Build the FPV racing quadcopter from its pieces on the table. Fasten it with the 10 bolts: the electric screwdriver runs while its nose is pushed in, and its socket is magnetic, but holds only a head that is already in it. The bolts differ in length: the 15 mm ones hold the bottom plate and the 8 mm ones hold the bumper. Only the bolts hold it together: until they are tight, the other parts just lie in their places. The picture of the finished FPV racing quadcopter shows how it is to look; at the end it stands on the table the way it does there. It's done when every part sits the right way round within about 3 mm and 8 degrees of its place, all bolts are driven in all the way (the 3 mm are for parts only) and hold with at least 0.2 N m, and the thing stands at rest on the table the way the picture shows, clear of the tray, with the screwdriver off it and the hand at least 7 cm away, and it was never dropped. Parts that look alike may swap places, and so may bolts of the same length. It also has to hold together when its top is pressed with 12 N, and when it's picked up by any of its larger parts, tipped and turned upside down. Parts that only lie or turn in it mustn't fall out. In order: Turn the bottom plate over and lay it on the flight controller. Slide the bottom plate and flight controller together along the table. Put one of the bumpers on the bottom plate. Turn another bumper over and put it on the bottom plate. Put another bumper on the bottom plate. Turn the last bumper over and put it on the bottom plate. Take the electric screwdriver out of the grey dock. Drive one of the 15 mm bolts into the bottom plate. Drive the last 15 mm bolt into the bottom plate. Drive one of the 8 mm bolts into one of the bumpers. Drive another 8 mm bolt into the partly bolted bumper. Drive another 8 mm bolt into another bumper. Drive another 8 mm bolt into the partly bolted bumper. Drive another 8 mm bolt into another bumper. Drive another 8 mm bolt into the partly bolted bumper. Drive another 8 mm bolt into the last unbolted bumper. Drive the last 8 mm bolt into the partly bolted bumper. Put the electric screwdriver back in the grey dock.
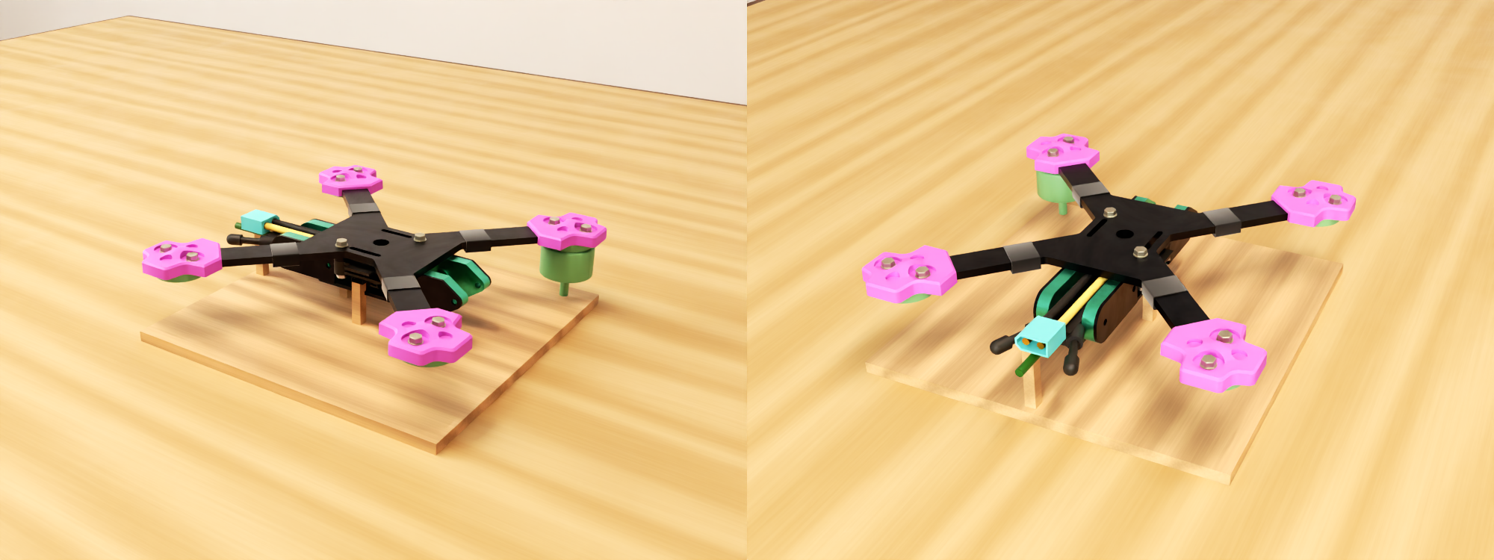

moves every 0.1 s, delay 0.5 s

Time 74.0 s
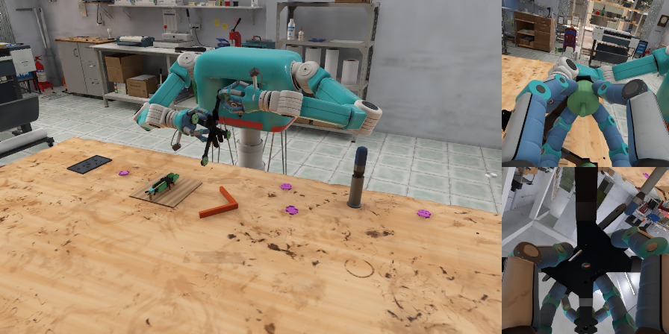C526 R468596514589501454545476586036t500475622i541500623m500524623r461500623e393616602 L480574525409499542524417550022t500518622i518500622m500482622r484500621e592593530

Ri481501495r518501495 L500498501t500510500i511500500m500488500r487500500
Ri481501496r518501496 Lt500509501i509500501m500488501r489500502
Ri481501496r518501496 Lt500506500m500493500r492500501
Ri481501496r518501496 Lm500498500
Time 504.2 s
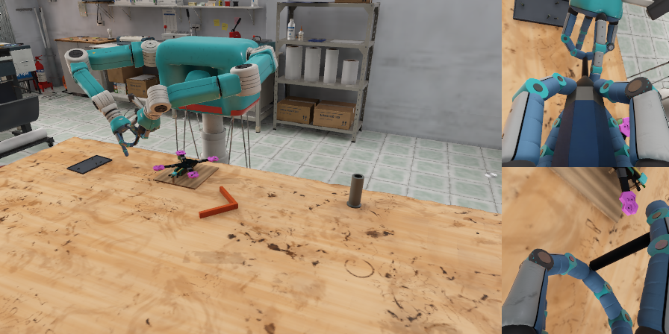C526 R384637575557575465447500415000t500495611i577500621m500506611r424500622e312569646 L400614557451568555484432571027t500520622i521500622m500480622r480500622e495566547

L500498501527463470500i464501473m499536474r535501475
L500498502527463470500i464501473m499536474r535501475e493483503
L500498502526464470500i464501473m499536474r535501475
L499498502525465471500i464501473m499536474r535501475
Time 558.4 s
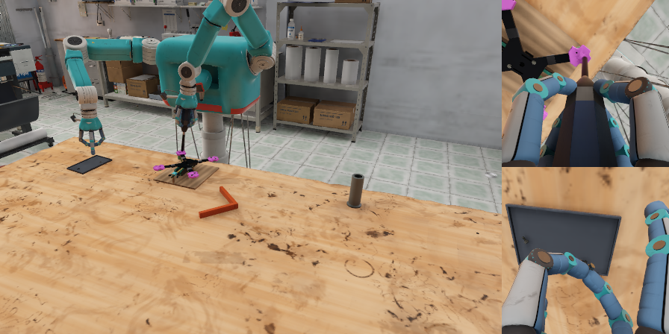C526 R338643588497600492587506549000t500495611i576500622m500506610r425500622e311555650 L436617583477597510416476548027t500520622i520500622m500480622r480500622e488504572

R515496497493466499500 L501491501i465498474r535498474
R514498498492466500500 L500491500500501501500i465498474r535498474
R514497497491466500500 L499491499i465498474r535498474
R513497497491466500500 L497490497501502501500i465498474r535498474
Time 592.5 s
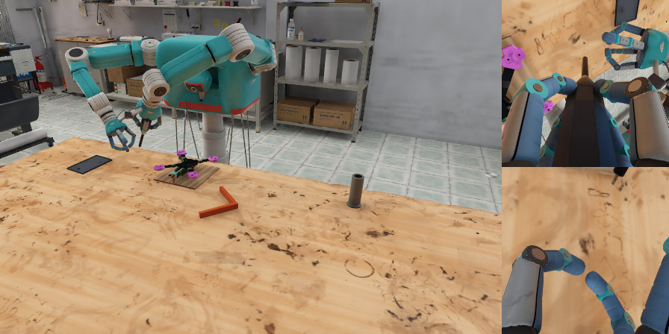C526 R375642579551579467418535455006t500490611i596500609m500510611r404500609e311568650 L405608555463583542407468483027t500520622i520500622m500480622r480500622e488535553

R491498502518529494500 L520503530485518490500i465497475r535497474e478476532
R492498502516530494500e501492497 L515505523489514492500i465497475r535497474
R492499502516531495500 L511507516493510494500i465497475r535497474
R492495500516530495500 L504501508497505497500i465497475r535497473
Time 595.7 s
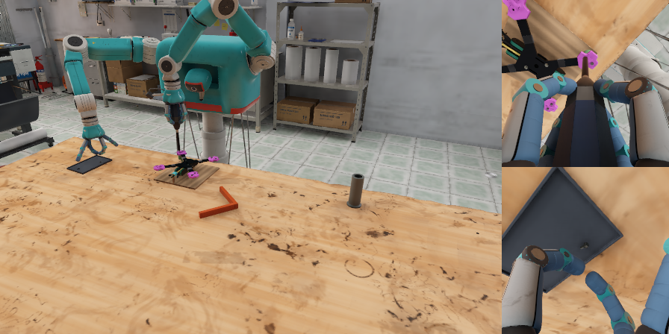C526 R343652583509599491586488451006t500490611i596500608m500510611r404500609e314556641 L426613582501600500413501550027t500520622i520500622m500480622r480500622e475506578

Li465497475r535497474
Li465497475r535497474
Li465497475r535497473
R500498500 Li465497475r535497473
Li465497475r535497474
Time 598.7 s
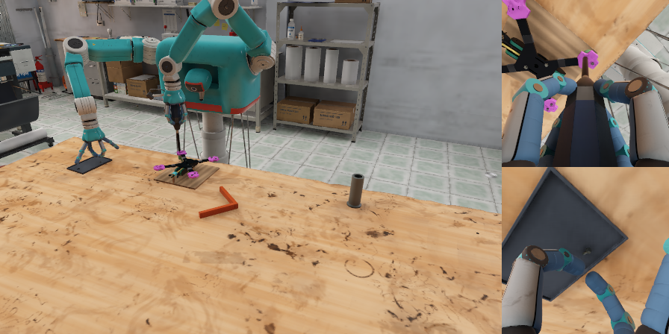C526 R343654583509599490585487449006t500490611i596500608m500510611r404500609e315556641 L427614582501600500413501550027t500520622i520500622m500480622r480500622e475506578

R500502500 Li465497475r535497474
Li465497475r535497474
Li465497475r535497474
Rt500498502 Li465497475r535497474
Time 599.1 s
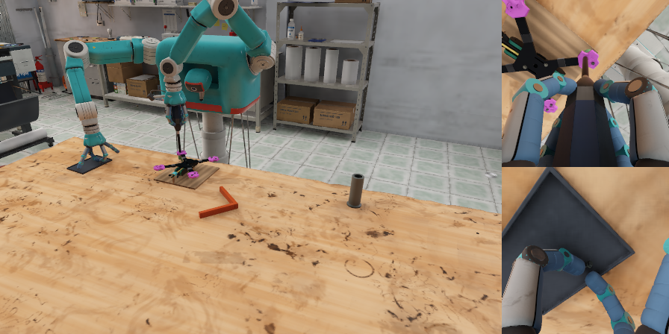C526 R343659583509599491588488453006t500490611i596500608m500510611r404500609e315560640 L427615582501600500413501550027t500520622i520500622m500480622r480500622e474507578

Li465497475r535497474
Rt500497502 Li465497475r535497474
Rt500497503 Li465497475r535497474
R501500501 L500499501i465497475r535497474
Rt500499502m500498500 L499501501i465497475r535497474
Rt500503501m500495500 L499502501i465497475r535497474
R501498501 L500502501i465497475r535497474
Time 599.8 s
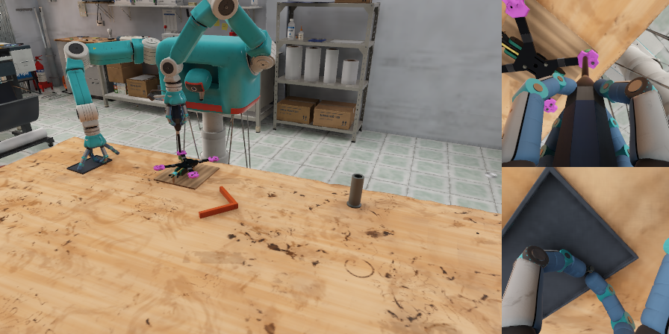C526 R343660583509599491588488454005t500491610i596500608m500510611r404500609e315561639 L427615582501600500413501550027t500520622i520500622m500480622r480500622e474506578

R501500501500500499500t500503501m500495500 L500503501i465497475r535497474
Rt500504501m500496500 L500504501i465497475r535497474
Rt500501500i499500501m500497498r501500501 L501504500i465497475r535497474
R500501501t500501499i497500503m500497497r504500503 L501505500i465497475r535497474
Ri496500504r505500504 Li465497475r535497474
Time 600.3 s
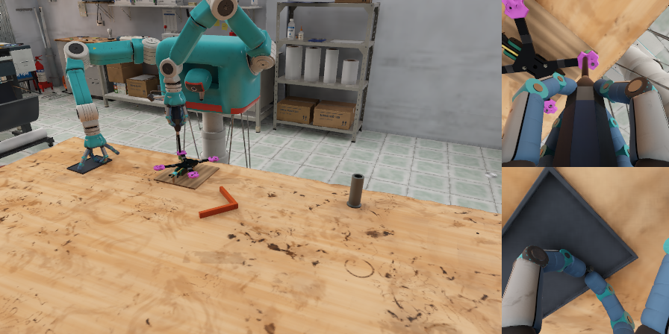C526 R343660583508599491588488454003t500492610i596500608m500508611r404500609e315561639 L427616582501600500413501550027t500520622i520500622m500480622r480500622e474507578

Ri495500504r505500504 Li465497475r535497474
Rr505500504 Li465497475r535497474
Rr505500504 Li465497475r535497474
Ri495500504 Li465497475r535497474
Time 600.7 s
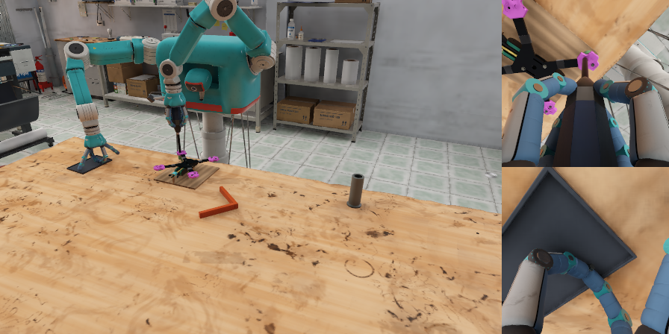C526 R343660583509599491588488454000t500495611i596500609m500506612r404500609e315561639 L427617582501600500413501550027t500520622i520500621m500480622r480500622e473508578

Li465497475r535497474
R500499501t500503498i495500504m500493495r501500501 Li465497475r535497474
R500497501t500505496m500490492r502500501 Li465497475r535497474
R499492500t500506496i495500504m500489492 Li465497475r535497474
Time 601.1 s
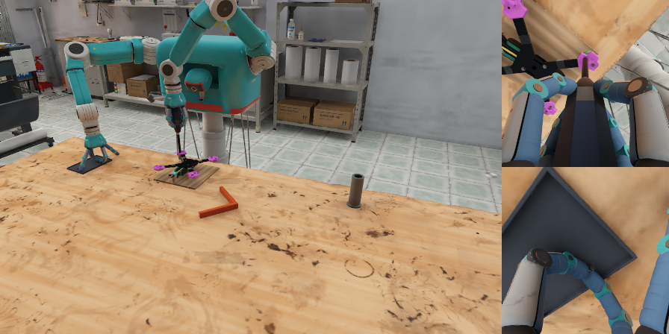C526 R343661583509599491588488454000t500494610i593500611m500506611r409500613e315561639 L427617582501600500413501550027t500520621i520500621m500480622r480500622e473508578

R499488500t500506495i495500504m500488491 Li465497475r535497474
R500487500t500507494i496500503m500488490r505500503 Li465497475r535497474
R500489500t500508494i498500501m500487489r506500503 Li465497475r535497474
R500493500i499500501m500486488r506500503 Li465497475r535497474
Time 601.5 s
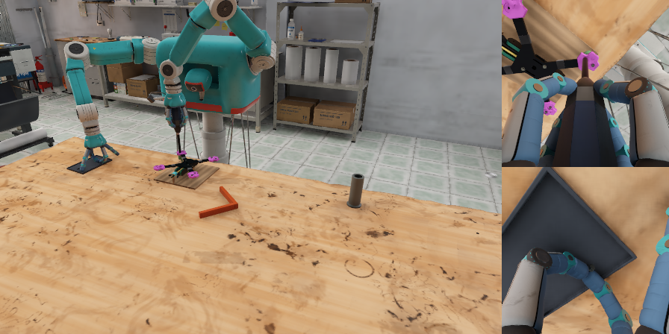C526 R343660583509599491588488454000t500494610i592500612m500506611r411500614e315561639 L427617582501600500413501550027t500520621i520500621m500480622r480500622e473508578

Rt500509493i499500501r506500503 Li465497475r535497474
Ri497500502r504500502 Li465497475r535497474
Ri498500501r504500502 Li465497475r535497474
Rr504500502 Li465497475r535497474
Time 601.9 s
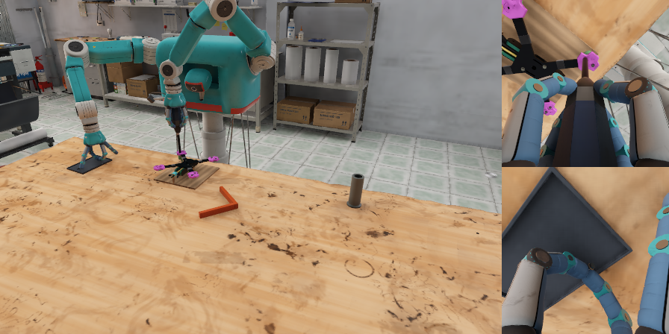C526 R343657583509599491588488454000t500494610i587500616m500505611r414500616e315559640 L427617582501600500413501550027t500520621i520500621m500480622r480500622e473508578

Li465497475r535497474
Li465497475r535497474
Li465497475r535497474
Li465497475r535497474
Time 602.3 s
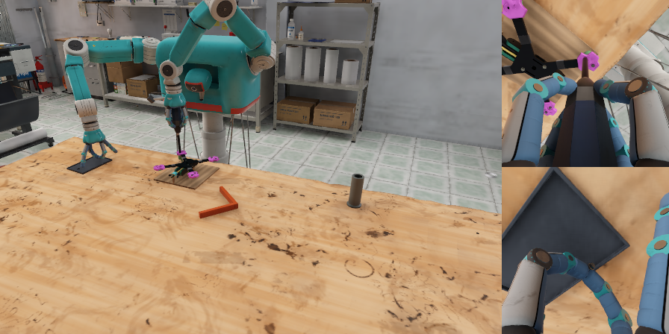C526 R343656583509599491588488454000t500494610i586500617m500505611r421500620e315558640 L427617582501600500413501550027t500520621i520500621m500480622r480500622e473508578

Li465497475r535497474
Li465497475r535497474
Li465497475r535497474
Li465497475r535497474
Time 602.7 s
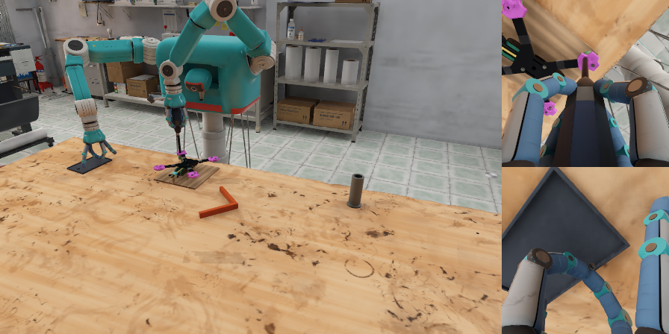C526 R343656583509599491588488454000t500494610i580500620m500505611r424500622e315558640 L427617582501600500413501550027t500520622i520500621m500480622r480500622e473508578

Li465497475r535497474
Li465497475r535497473
Li465497475r535497474
Li465497475r535497474
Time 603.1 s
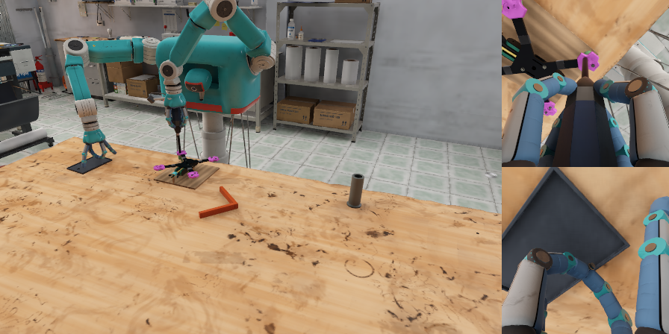C526 R343656583509599491588488454000t500494610i580500620m500505611r425500622e315558640 L427617582501600500413501550027t500520622i520500621m500480622r480500622e473508578

Li465497475r535497474
Li465497475r535497474
Li465497475r535497474
Li465497475r535497474
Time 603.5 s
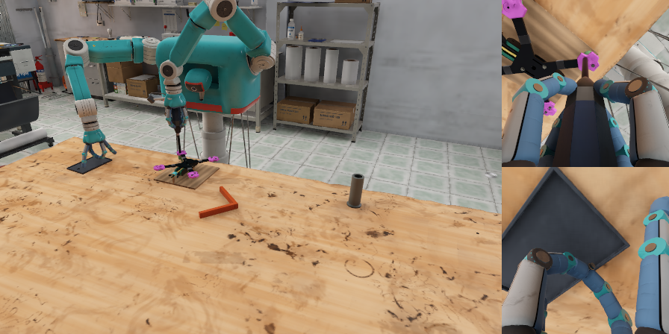C526 R343656583509599491588488454000t500494610i580500620m500505611r425500622e315558640 L427617582501600500413501550027t500520622i520500621m500480622r480500622e473508578

Li465497475r535497474
Li465497475r535497474
Li465497475r535497474
Li465497475r535497474
Li465497475r535497474
Li465497475r535497474
Li465497475r535497474
Li465497475r535497474
Li465497475r535497474
Li465497475r535497473
Li465497475r535497473
Li465497475r535497474
Li465497475r535497474
R501494500500498500500 L502500500i465497475r535497474
R502487500499495500500 L503497499501500502500i465497475r535497474
R503480500497488500500 L507496498503500505500i465497475r535497474
R506475500496479500500 L512498496504500509500i465497475r535497474
R508476500495472500500 L516500495505500512500i465497475r535497474
R509481500494469500500 L518501494506500514500i465497475r535497474
R509486499493468500500 L517502494506500514500i465497475r535497474
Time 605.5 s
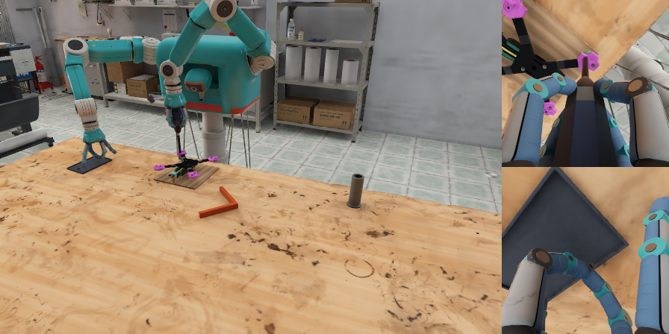C526 R343654583510599491589488456000t500494610i580500620m500505611r425500622e315558640 L427617582500600500413500550027t500520622i520500622m500480622r480500622e473508578

R510489500493467500500 L515502495505500513500i465497475r535497474
R509491500492467501500e499497503 L511501497504500510500i465497475r535497474
R509493500491467501500 L507499498503500506500i465497475r535497474
R509493500491467501500 L504497499501500503500i465497475r535497474
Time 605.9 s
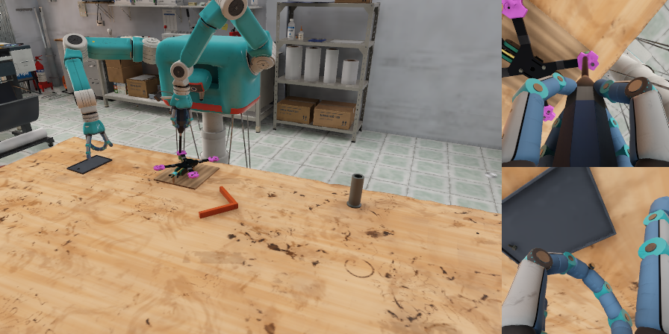C526 R346645583513598489598486488000t500495610i580500620m500505611r425500622e313554644 L432617580486599507414484549027t500520622i520500622m500480622r480500622e482506573

R509495501491467502500 L502493500i465497475r535497474
R509495501490467502500 L501491500i465497475r535497474
R510496500489467502500 L501491500i465497475r535497473
R509496499488468502500 L500491500i465497475r535497474
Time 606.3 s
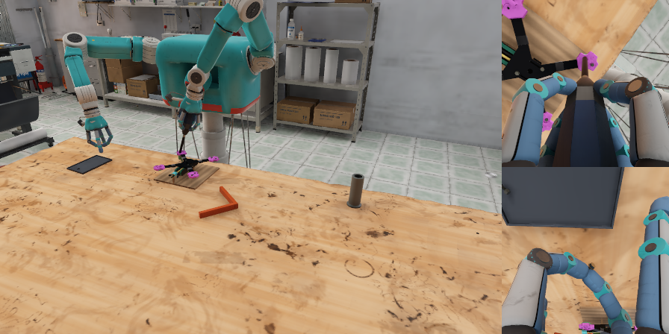C526 R350641582520597485590489543000t500495610i580500620m500505611r425500622e312552646 L437618578469594514419466547027t500520622i520500622m500480622r480500622e495508565

R509497500488468502500 L499490500500501500500i465497475r535497474
R509497500488468503500 L497491498501502501500i465497475r535497474
R509497500488469504500m500486489e500501500 L495492496501503502500i465497475r535497474
R509498500487469504500 L492493493501505502500i465497475r535497474e513515488
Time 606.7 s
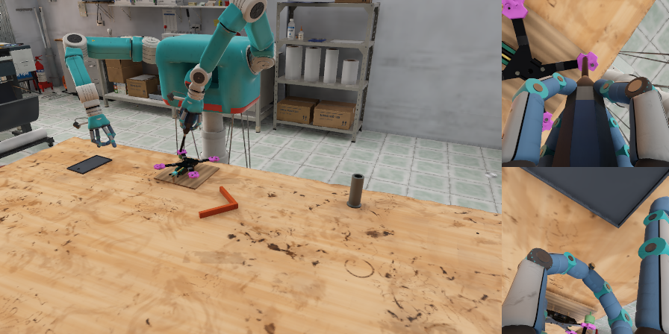C526 R354640582524595483563498577000t500495610i580500620m500505611r425500622e312553648 L438616577468594514419465547027t500520622i520500622m500480622r480500622e497508565

R509499500487468503500 L489494491502506503500i465497475r535497474
R509499500487469504500t500509492m500486488 L488496489503507504500i465497475r535497474
R509496498486470504500e500502500 L487494488502507504500i465497475r535497474
R509498500485469504500 L487496490502507504500i465497475r535497474
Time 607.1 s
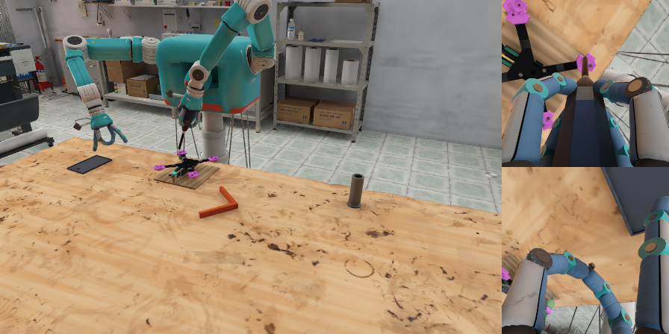C526 R358639581530593479520515597000t500495610i580500620m500505611r425500622e311556649 L437614577467593515420464549027t500520622i520500622m500480622r480500622e501508564

R509499501485469504500 L486496492502507504500i465497475r535497474
R510500501484470505500 L487497491502507504500i465497475r535497474
R510499500484471505500 L487496490502506505500i465497475r535497474
R509499501484471506500 L488496489502506505500i465497475r535497474
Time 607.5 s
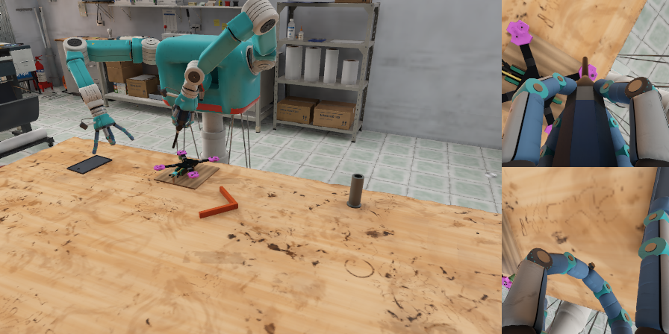C526 R362639581536590476469536588000t500494611i581500620m500505611r425500622e311558650 L431612571464591522428459556027t500520622i520500622m500480622r480500622e507519556

R509499500483471506500 L487495490502507504500i465497475r535497474
R509499500482471506500 L487496490502507504500i465497475r535497474
R509498499482471506500 L487497490502506505500i465497475r535497474
R510499500482471506500e500504499 L487496489502506505500i465497475r535497474
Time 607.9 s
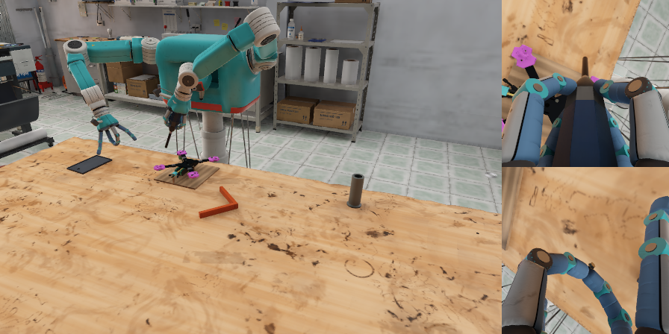C526 R366639580541587473437548560000t500494611i581500620m500505611r425500622e310560650 L426612568462588528436453561027t500520622i520500622m500480622r480500622e508525552

R510498499482472506500 L487495489501506505500i465497475r535497474
R509498500481473507500 L487495490501506505500i465497475r535497474
R509498500480473507500 L486495490502506506500i465497475r535497474
R510499501480473507500 L487498490502507505500i465497475r535497474e489516498
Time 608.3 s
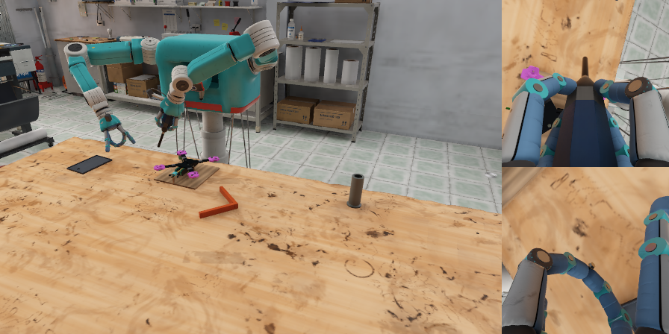C526 R370640580545584470415551515000t500494611i581500620m500505611r425500622e310563651 L420611563459585534445447565027t500520622i520500622m500480622r480500622e508534549

R510500500481473508500 L487499490501506505500i465497475r535497474
R509499500481474508500 L486497490501506506500i465497475r535497474
R508497500481476507500 L486496491501506506500i465497475r535497474
R507497501484480506500 L487497491501506505500i465497475r535497474
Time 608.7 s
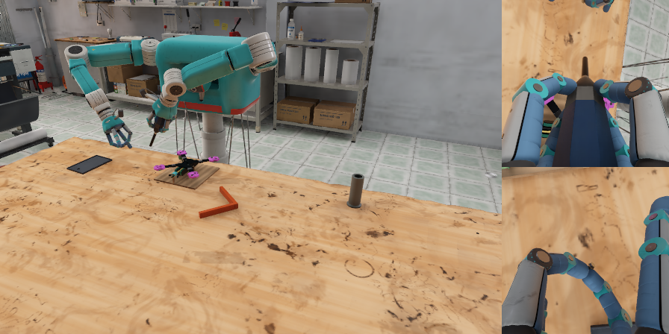C526 R374639579550580468415540466000t500494611i581500620m500505611r425500622e310566651 L414610558457581540455442568027t500520622i520500622m500480622r480500622e506542547

R504498501488486504500 L487497491501506505500i465497475r535497474
R502498501493492502500 L487498491502505506500i465497475r535497474
L487498491501505506500i465497475r535497474
R501498500 L489500496501505505500i465497475r535497474
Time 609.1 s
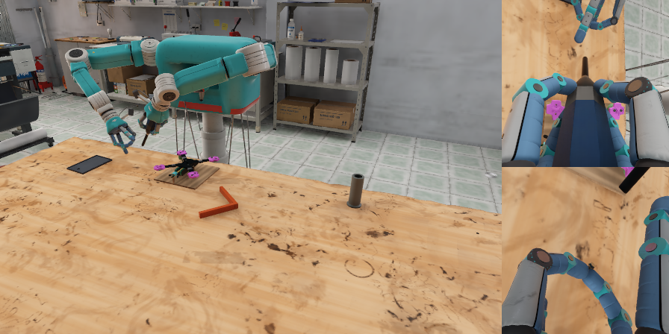C526 R378639579555576466436512424000t500494611i581500620m500505611r425500622e310570652 L407610553454575547468437571027t500520622i520500622m500480622r480500622e500551547

L492501503501504504500i465497475r535497474
L497503512500502503500i465497475r535497474
L501505519i465497475r535497474
L503505519i465497475r535497474
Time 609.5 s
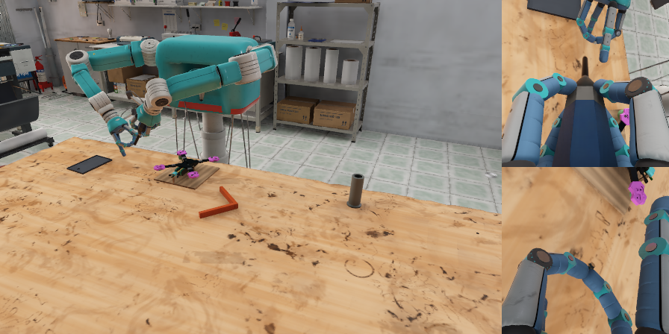C526 R379639579557574465447500415000t500494611i581500620m500505611r425500622e310572653 L402609549452571553479433571027t500520622i520500622m500480622r480500622e493558548

L502504515i465497475r535497474
L501501508i465497475r535497474
L501499504i465497475r535497474
Li465497475r535497474
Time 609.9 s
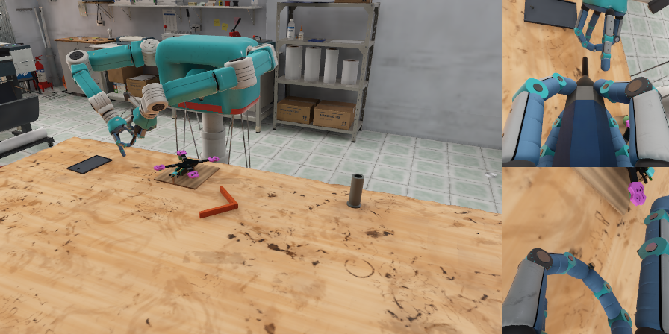C526 R379639579557574465447501415000t500494611i581500620m500505611r425500622e310572653 L399611552451568555485432572027t500520622i520500622m500480622r480500622e491560548

Li465497475r535497474
Li465497475r535497474
Li465497475r535497474
Li465497475r535497474
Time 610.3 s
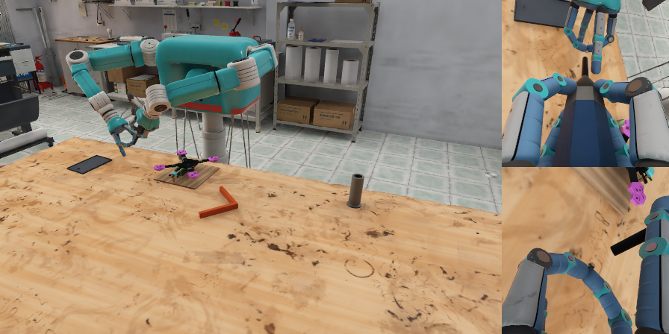C526 R379639579557574465447501415000t500494611i581500620m500505611r425500622e310572653 L400613557451568555485432572027t500520622i520500622m500480622r480500622e494561547

Li465497475r535497474
Li465497475r535497474
Li465497475r535497474
Li465497475r535497474
Li465497475r535497474
Li465497475r535497474
Li465497475r535497474
Li465497475r535497474
Li465497475r535497474
Li465497475r535497474
Li465497475r535497474
Li465497475r535497474
Rm500486489 Li465497475r535497474
Li465497475r535497474
Li465497475r535497474
R502498499 Li465497475r535497474
R506497495 Li465497475r535497474
R509496493 Li465497475r535497474
R509495493 Li465497475r535497474
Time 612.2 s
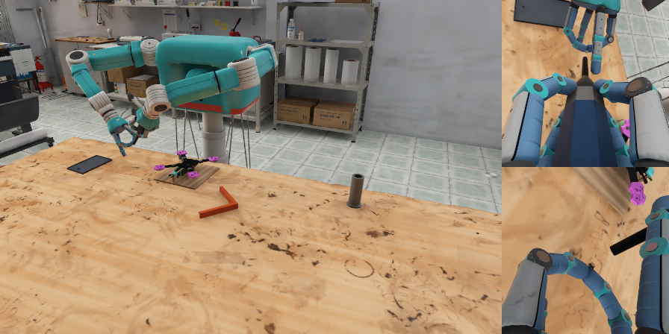C526 R380639579557574465447501415000t500494611i582500620m500505611r425500622e310572653 L400613557451568555485432572027t500520622i520500622m500480622r480500622e494561547

R506494495 Li465497475r535497474
R504495497 Li465497475r535497474
R502496499 Li465497475r535497474
R501497499 Li465497475r535497474
Li465497475r535497474
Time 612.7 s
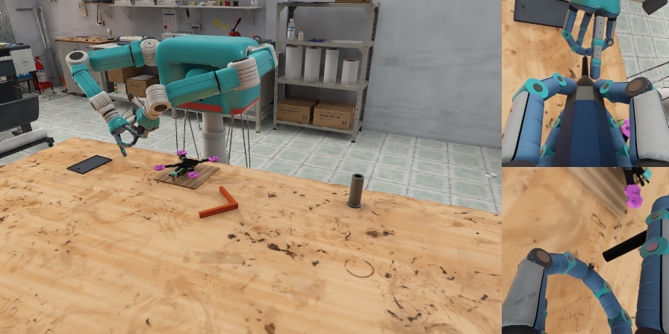C526 R382638576557574465447501415000t500494611i582500620m500505611r425500622e311572649 L400613557451568555485432572027t500520622i520500622m500480622r480500622e494561547

Li465497475r535497474
Li465497475r535497474
Li465497475r535497474
Li465497475r535497474
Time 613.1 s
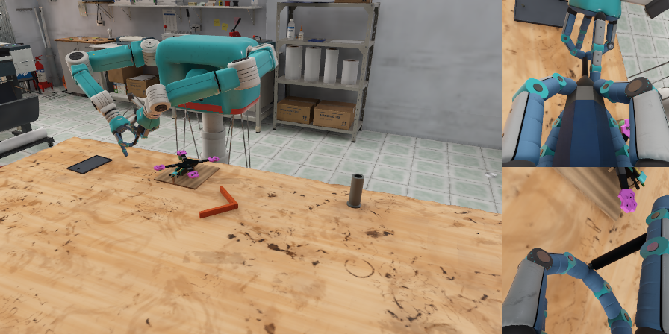C526 R383637575557574465447501415000t500494611i582500620m500505611r425500622e312572648 L400613557451568555485432572027t500520622i520500622m500480622r480500622e494561547

Li465497475r535497474
Li465497475r535497474
Li465497475r535497474
Li465497475r535497474
Li465497475r535497474
Li465497475r535497474
Li465497475r535497474
Rt500510491m500485487 Li465497475r535497474
Rt500515485i503500498m500479478r499500500 Li465497475r535497474
Rt500516483m500477475 Li465497475r535497474
Rt500517483m500476474 L500499502i465497475r535497474
Ri502500499r501500500 L500499502501499499500i465497475r535497474
L500499502509489491500i465497475r535497474
L500498503518475480500i465497475r535497474e495489502
L500498503524467472500i465497475r535497474
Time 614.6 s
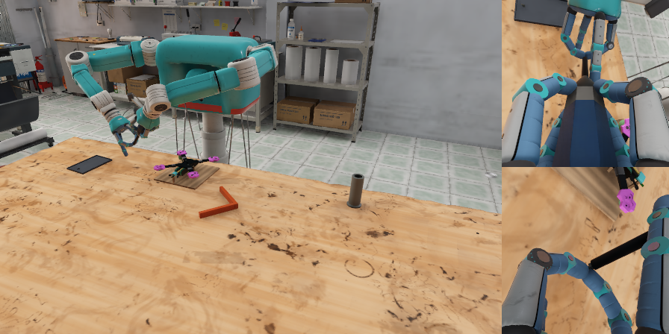C526 R383637575557574465447501415000t500495611i583500619m500505611r424500622e312572648 L400613557451568554485432572027t500520622i520500622m500480622r480500622e494560547

L500497502526464470500i465497475r535497474
L500500502527463470500i465497475r535497474
L500497502526463470500i465497475r535497474e493484503
Re499501499 L501497502526464470500i465497475r535497474
